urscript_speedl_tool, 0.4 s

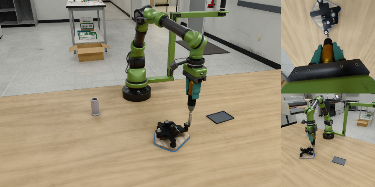R 213 438 876, 2 100 1, -38 0 93, 34. Camera 1404, 0 45 89, 100 0 0

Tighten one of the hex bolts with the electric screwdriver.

speedl(in_tool([0.006, -0.001, 0.000, 0.00, 0.00, 0.00]), a=5)
rq_move(254)
